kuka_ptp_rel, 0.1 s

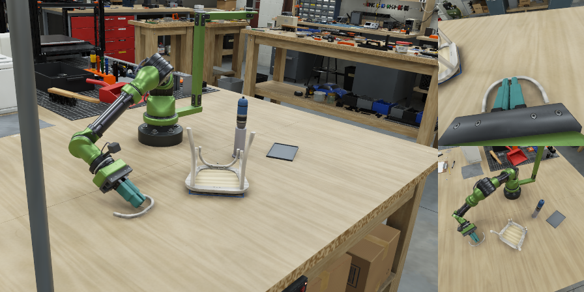R joints 39 65 -42 85 66 105 11, 370 -390 25, 79 27 -56, 32 -95 0, 6. Camera 1208 -1032 596, -62 70 -36, 73 68 6

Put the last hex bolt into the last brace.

PTP_REL {A1 -0.01, A2 0.01, A3 0.05, A4 0.13, A5 0.25, A6 -0.06, A7 0.04}
GRIP(0.5)
